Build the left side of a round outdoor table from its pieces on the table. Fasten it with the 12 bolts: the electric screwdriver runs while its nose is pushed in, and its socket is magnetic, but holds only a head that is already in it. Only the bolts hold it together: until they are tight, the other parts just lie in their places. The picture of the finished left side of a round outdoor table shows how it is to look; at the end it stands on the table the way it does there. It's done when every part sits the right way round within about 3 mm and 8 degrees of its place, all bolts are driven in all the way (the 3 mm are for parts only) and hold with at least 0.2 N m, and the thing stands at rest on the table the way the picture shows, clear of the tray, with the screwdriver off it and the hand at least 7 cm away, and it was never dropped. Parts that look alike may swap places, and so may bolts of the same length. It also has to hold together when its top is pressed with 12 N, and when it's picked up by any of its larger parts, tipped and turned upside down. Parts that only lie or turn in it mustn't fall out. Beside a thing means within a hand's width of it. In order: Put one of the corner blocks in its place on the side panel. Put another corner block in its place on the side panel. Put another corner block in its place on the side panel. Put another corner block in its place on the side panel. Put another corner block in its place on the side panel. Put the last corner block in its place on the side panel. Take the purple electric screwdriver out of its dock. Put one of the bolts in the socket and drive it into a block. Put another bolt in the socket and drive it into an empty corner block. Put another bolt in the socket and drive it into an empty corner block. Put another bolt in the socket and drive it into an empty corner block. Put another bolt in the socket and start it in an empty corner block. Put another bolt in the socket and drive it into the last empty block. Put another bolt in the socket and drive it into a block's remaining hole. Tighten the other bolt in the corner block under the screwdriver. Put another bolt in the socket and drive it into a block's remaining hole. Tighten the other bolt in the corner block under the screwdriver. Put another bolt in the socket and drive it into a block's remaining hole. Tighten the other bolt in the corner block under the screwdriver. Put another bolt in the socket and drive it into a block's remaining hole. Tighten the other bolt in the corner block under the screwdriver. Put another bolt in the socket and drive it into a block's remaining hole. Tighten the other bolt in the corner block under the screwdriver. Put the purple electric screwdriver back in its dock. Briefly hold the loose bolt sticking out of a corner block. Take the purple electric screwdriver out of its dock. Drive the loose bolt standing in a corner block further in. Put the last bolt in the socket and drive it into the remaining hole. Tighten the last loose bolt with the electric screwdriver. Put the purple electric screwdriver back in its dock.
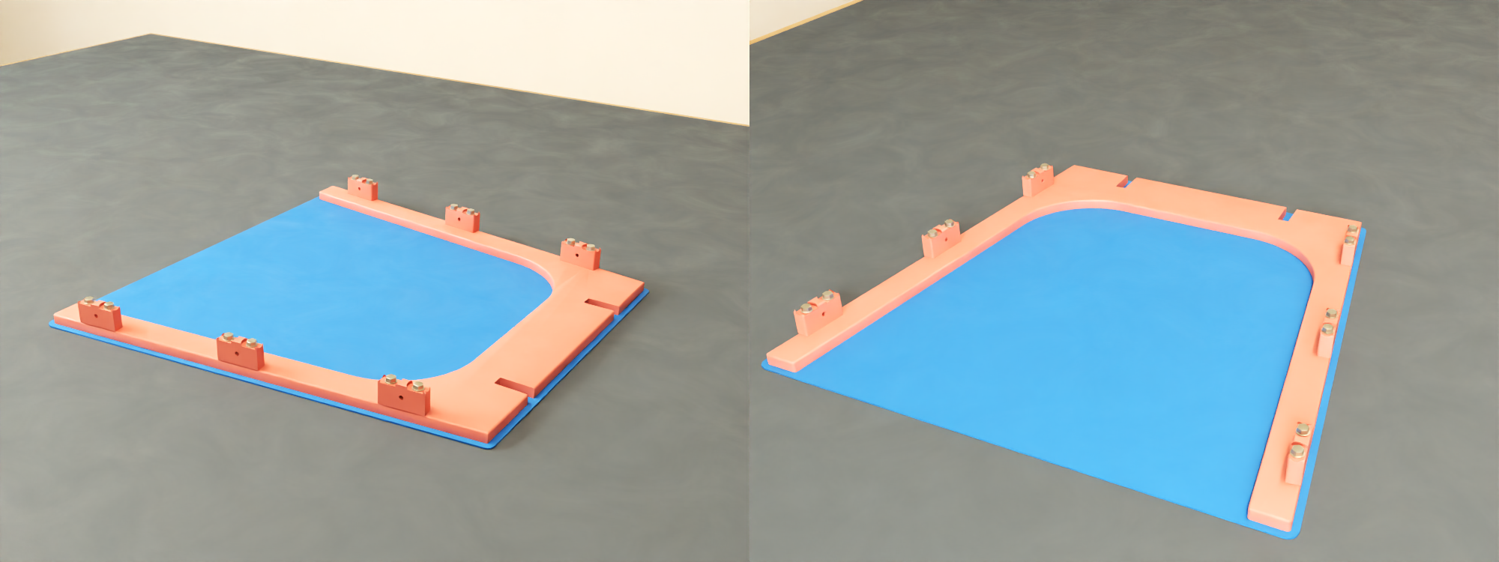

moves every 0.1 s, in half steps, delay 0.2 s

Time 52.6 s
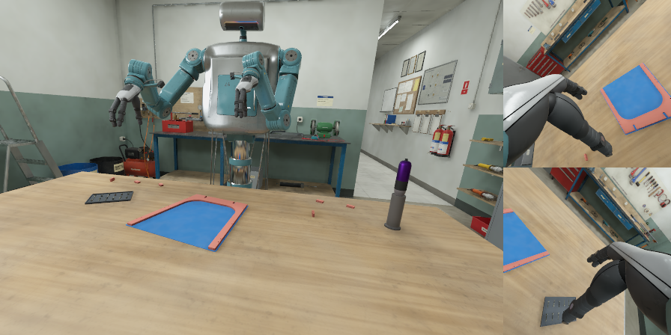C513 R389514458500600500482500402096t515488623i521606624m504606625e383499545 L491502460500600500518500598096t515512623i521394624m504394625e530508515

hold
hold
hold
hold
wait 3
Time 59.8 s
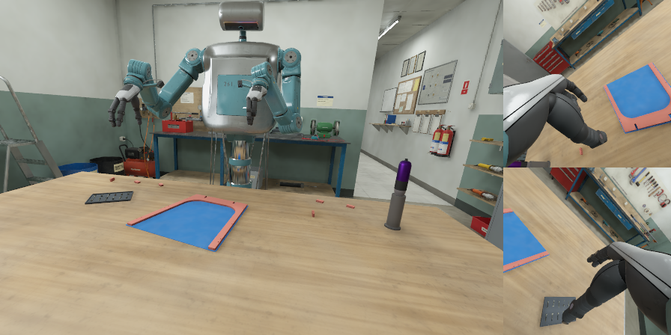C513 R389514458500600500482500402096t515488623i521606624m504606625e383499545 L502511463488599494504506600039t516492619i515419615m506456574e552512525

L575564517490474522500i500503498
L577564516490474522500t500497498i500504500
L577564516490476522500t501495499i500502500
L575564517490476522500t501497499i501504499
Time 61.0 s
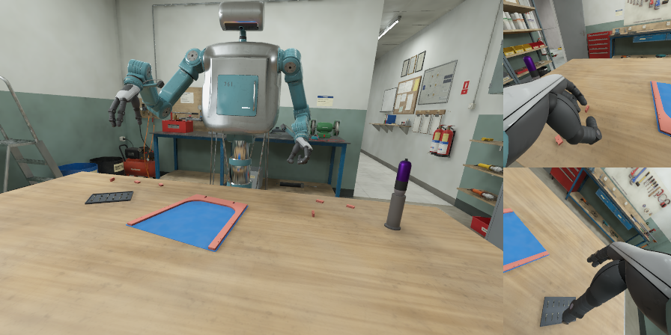C513 R389514458500600500482500402096t515488623i521606624m504606625e383499545 L549553473454578458445512583019t517477607i517429607m506456573e570499582

L573564518490474522500
L571564517490476522500
L567560514492476521500
L560554513493480518500
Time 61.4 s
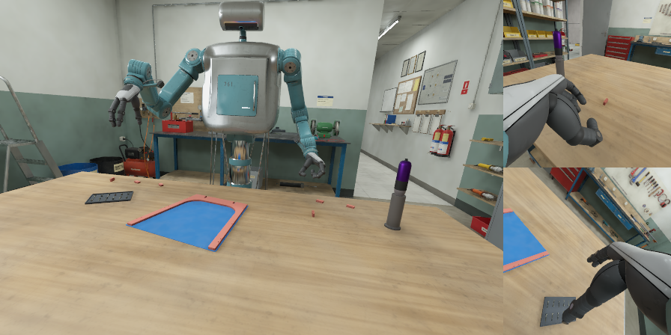C513 R389514458500600500482500402096t515488623i521606624m504606625e383499545 L565567476451566443429507570020t517478607i517429608m506456574e568501581

L548544509495484513500
L532530508497488508500
L519516504498492505500
hold
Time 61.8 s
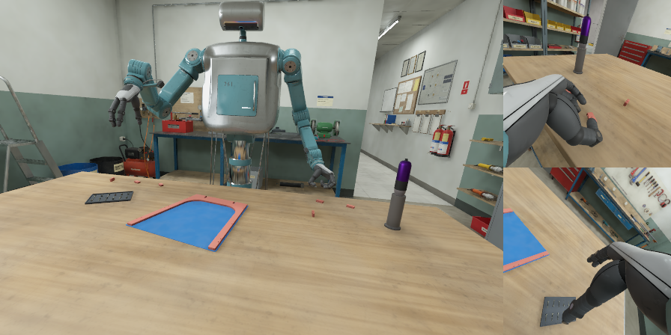C513 R389514458500600500482500402096t515488623i521606624m504606625e383499545 L576576478451558435420502561020t517478607i517429608m506456574e569503576

hold
hold
hold
hold
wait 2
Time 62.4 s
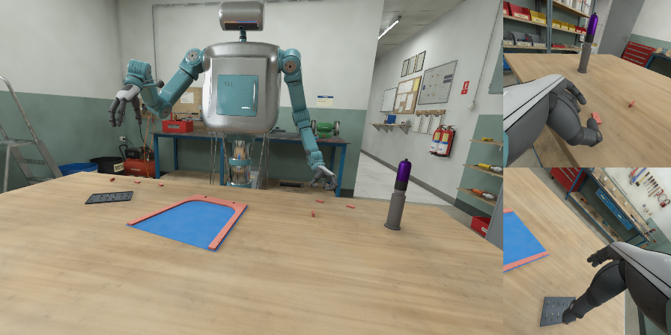C513 R389514458500600500482500402096t515488623i521606624m504606625e383499545 L577577478452557434420501560020t517478607i517429608m506456574e569503576

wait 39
L499502498
L499506494
L497510488
L494512481
L492518473
L491524469
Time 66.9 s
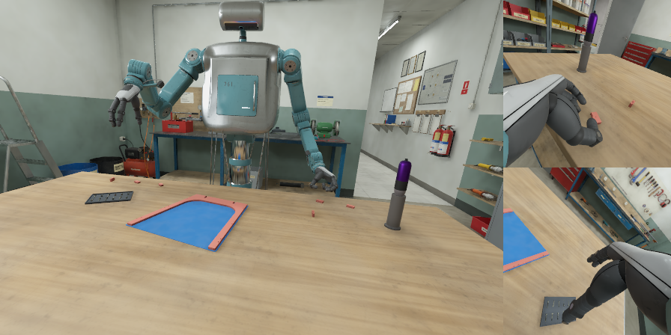C513 R389514458500600500482500402096t515488623i521606624m504606625e383499545 L576578476452557434420501560020t517478607i517429608m506456574e568505573

L490526472
L491522480
L494520487
L498516495
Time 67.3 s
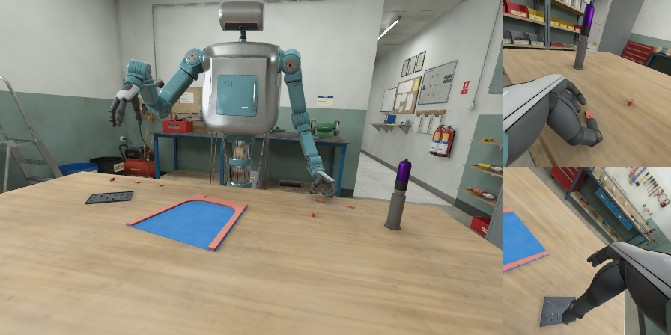C513 R389514458500600500482500402096t515488623i521606624m504606625e383499545 L574583470452557434420501560020t517478607i517429608m506456574e566508565

L500510500
L500504500
L500502500
hold
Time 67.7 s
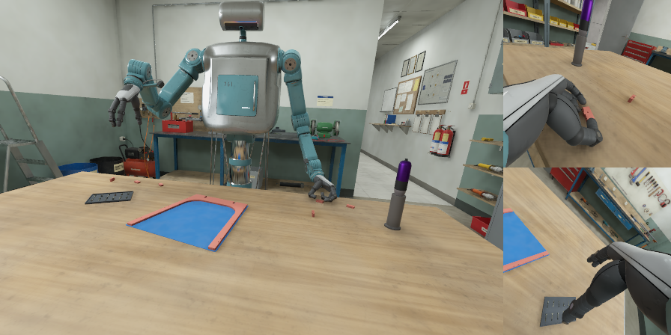C513 R389514458500600500482500402096t515488623i521606624m504606625e383499545 L574586469452557434420501560020t517478607i517429608m506456574e566509563

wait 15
L500502500
L500506500
L502508499
L501510497500498500500
L502510499
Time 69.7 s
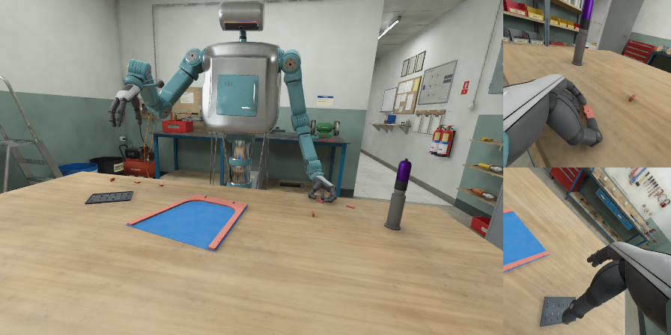C513 R389514458500600500482500402096t515488623i521606624m504606625e383499545 L574587469452557434420501559020t517478607i517429608m506456574e566509562

L498500501
hold
L500500500501502502500m500500501
hold
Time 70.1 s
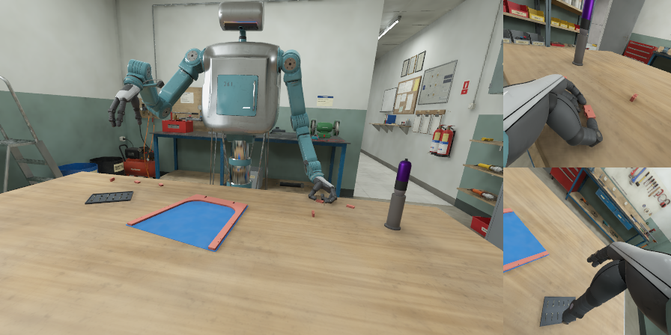C513 R389514458500600500482500402096t515488623i521606624m504606625e383499545 L574587469453558433419501559020t517478607i517429608m506456574e565510562

L500500500
hold
hold
Lt500495500i500504500
Li500505500
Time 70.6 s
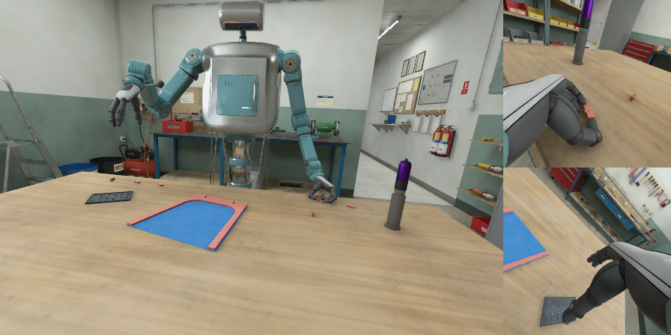C513 R389514458500600500482500402096t515488623i521606624m504606625e383499545 L574587469452557434420501559020t517478607i517429608m506457575e566509562

Li501505500
Li501505500
Li500501500
Lt500499498i500504498m500500499
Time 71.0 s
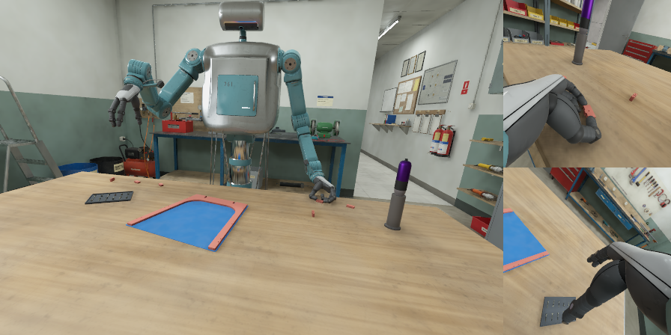C513 R389514458500600500482500402096t515488623i521606624m504606625e383499545 L574587469452557434420501559013t517473607i518433608m506457575e566509562

L500502500t501493497i501508496m500500497
Lt501488495i502513494
Lm500500497
Lt501485494i503514494m500500497
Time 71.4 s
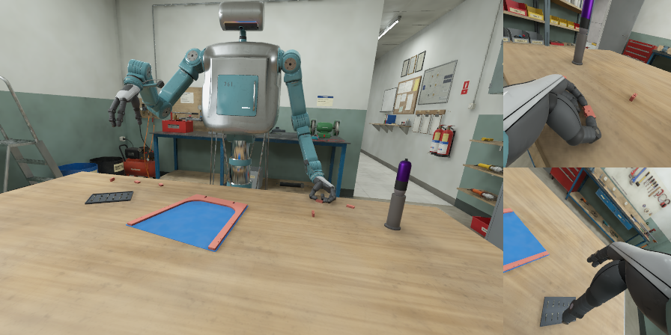C513 R389514458500600500482500402096t515488623i521606624m504606625e383499545 L574587469452557434420501559013t517474606i517434607m506456573e566509562

Lm500500497
Li503515493m500500497
Lm501500497
Lm501500497
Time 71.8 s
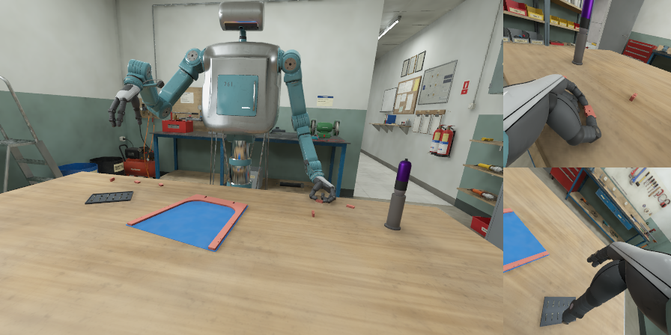C513 R389514458500600500482500402096t515488623i521606624m504606625e383499545 L574587469452557434420501559013t517473607i519434608m506456569e566509562

Lm500500497
Lm500500497
Lm500500497
hold
Lm500499498
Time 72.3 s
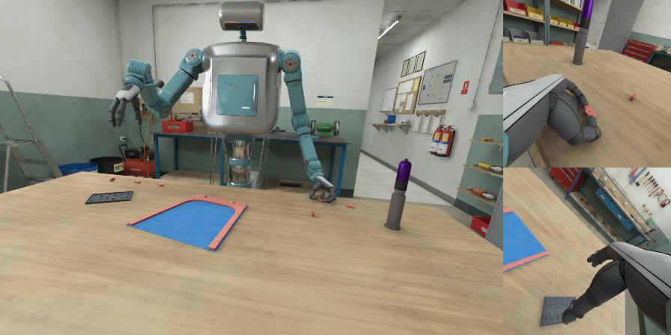C513 R389514458500600500482500402096t515488623i521606624m504606625e383499545 L574587469452557434420501559013t518473607i519434608m506456564e566509562

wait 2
Le510498498
hold
L500500500502498499500t501486494
L500498500503498497500
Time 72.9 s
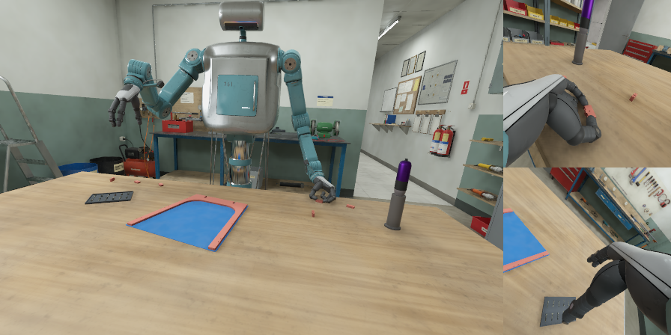C513 R389514458500600500482500402096t515488623i521606624m504606625e383499545 L574587469452557434420501559013t518473607i519434608m506455563e567509562

L500494500507500495500
L499488498511500491500
L499486498518500486500
L499486498524500481500
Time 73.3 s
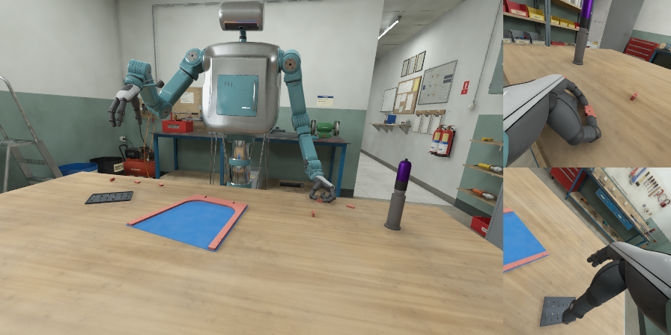C513 R389514458500600500482500402096t515488623i521606624m504606625e383499545 L574587469454561436419501559013t518473607i519434608m506455563e565509565

L499490498528500479500
L498492496530500478500
L498494496530500478500
L498494496530500478500
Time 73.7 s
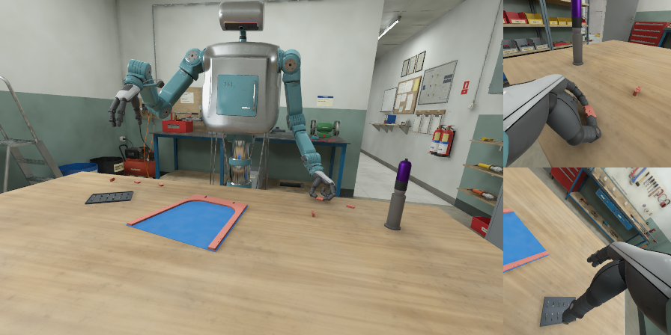C513 R389514458500600500482500402096t515488623i521606624m504606625e383499545 L574585469464578449419501559013t518473607i519434608m506455563e556510567

L498494496530500478500
L497496499531500477500e476508480
L497496497531500477500e499506478
L498496495529500476500t502485493e513506475
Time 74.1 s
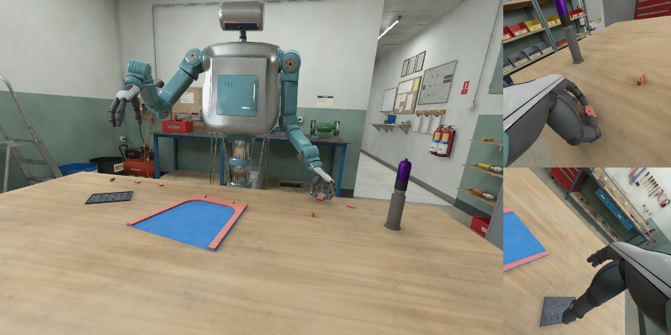C513 R389514458500600500482500402096t515488623i521606624m504606625e383499545 L574584469478592468420501560013t518473607i519435608m506455563e548512564

L498498495529500476500e521504469
L498500496531500477500e528504464
L498500496531500477500e532504458
L498500496531500477500e532504453
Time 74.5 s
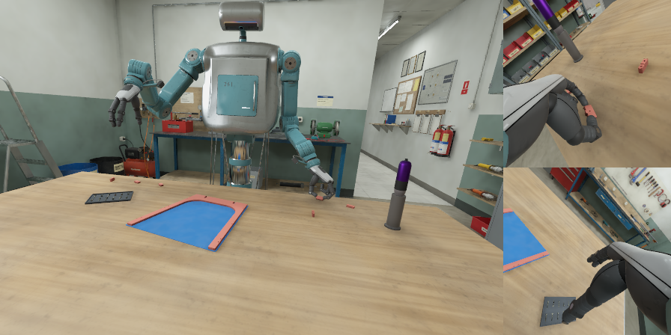C513 R389514458500600500482500402096t515488623i521606624m504606625e383499545 L574584469495599489420502560013t519473607i519435608m506455563e552513557

L498502496531502477500e532502449
L497502497530502478500e530498443
L497502499530500478500e522496440
L499502498531498477500
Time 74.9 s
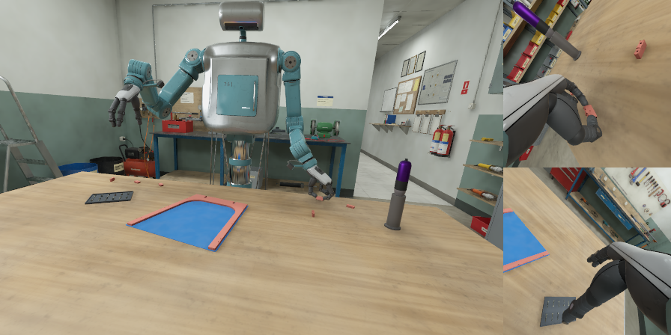C513 R389514458500600500482500402096t515488623i521606624m504606625e383499545 L575584470512599512421502561013t519473607i519435608m506455563e559514547

L498502496532500479500
L495504498530500480500e482498440
L497506499529500481500e490494439
L499506498524500481500
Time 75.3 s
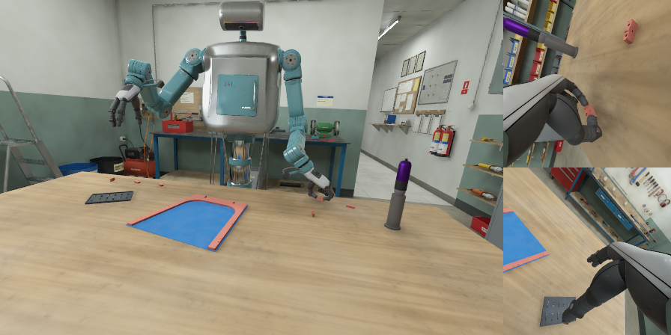C513 R389514458500600500482500402096t515488623i521606624m504606625e383499545 L575584470528590534421501561013t519473607i519435608m506455563e557513534

L499506498518500486500
L497504499514500492500
hold
L500502500502500499500t500486494
